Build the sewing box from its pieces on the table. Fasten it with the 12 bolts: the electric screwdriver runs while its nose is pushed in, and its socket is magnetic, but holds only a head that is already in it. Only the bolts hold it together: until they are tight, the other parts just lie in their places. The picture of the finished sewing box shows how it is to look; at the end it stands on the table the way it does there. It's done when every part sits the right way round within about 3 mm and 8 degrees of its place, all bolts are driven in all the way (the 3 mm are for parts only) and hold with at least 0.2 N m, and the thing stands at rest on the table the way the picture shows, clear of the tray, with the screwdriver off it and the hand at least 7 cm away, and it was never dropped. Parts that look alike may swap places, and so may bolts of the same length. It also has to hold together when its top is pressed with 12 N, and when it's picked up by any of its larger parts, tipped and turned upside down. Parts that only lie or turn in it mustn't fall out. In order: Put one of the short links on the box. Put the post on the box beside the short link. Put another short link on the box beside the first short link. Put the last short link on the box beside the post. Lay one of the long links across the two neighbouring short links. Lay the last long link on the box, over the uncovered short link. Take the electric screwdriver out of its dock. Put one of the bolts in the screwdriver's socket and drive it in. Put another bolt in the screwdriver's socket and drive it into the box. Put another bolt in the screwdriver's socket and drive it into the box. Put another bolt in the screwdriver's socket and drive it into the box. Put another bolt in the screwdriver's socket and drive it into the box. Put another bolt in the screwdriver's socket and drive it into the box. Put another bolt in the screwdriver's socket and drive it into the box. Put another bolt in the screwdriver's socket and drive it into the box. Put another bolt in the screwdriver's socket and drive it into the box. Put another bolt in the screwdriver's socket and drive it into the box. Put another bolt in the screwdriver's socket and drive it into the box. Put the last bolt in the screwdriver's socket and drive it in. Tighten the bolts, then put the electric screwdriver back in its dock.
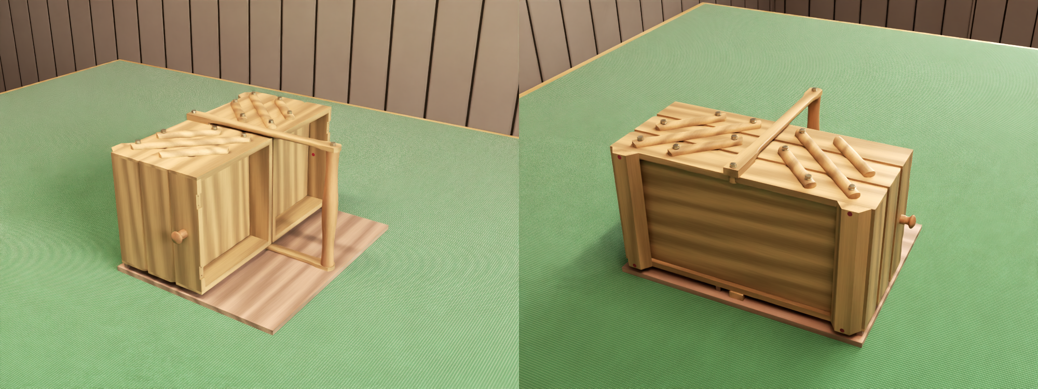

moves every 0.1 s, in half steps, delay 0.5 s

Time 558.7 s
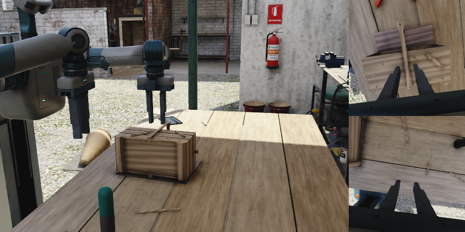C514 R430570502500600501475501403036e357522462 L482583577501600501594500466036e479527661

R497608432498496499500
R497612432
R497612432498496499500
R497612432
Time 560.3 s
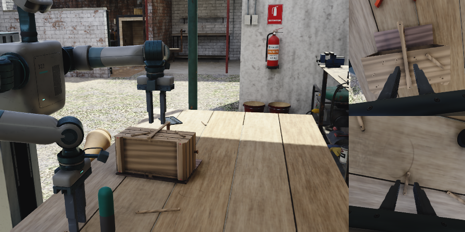C514 R429625472499600500479500402036e347538461 L482583577501600501594500466036e479527661

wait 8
R498500504500500500497
R494510504501502498508
R488522506501504498497
R488530503
R492530503e506502501
R495522502
R498510504500500500508 L498498504
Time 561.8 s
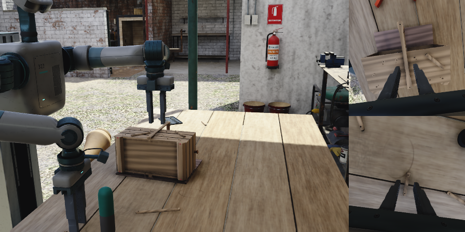C514 R429625472500600500479500402034e347538461 L482583577501600501594500466036e479527661

R498502504500500500497
hold
R499498502500500500497
hold
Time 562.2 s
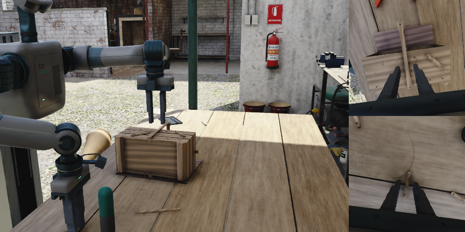C514 R428630472500600500477500403032e346538461 L482583577501600501594500466036e479527661

R499498502498500499497
hold
hold
hold
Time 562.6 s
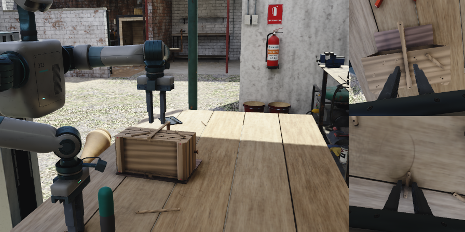C514 R428631472500600501477501403024e347538461 L482583577501600501594500466036e479527661

hold
hold
R497498501500500500503
R497498501500500500503
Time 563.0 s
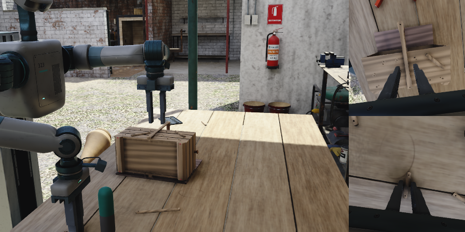C514 R428631472501600500477500403021e346538461 L482583577501600501594500466036e479527661

R499498502500502500497
hold
hold
R499498502500500500500
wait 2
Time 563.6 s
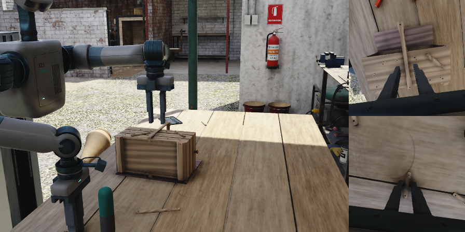C514 R428631472501600500477500403024e346538461 L482583577501600501594500466036e479527661

hold
R499498502500500500503
R499498502500500500503
R499498502500500500497
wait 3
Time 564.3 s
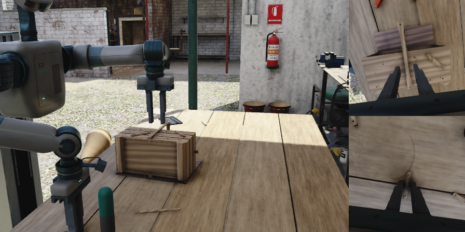C514 R428631472500600500477500403024e347538461 L482583577501600501594500466036e479527661

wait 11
R499500502500500500497
R499500502500500500508
R498500504500500500508
R498500504500500500508
hold
R498500504500500500497
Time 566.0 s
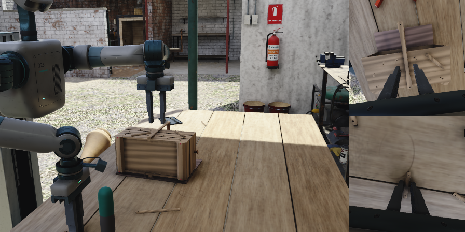C514 R428631472500600500477500403020e347538461 L482583577501600501594500466036e479527661

hold
R497500501500500500497
hold
hold
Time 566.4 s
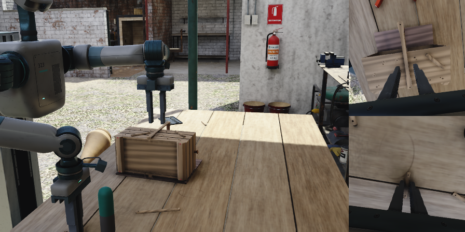C514 R428631472500600500477500403015e347538461 L482583577501600501594500466036e479527661

R497492501 L497490501
R499470502 L498468504500502500500
R501440507500498500500 L497438510500504500500
R505408522501496498500 L496410531500512500500e498432521
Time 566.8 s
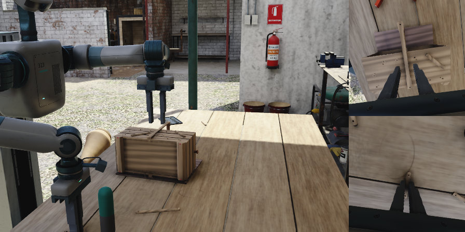C514 R428631472500600500477500403011e347538461 L482583577501600501594500466036e479527661

R510392543500492500500 L494402559500522500500e499420548
R518394569500488500500 L493420592500536500500
R524408592500486500500 L492448618500548500500e505448609
R532426609500482500500 L490476635501554503500e503466626
R536442622500480500500 L489492641501558503500
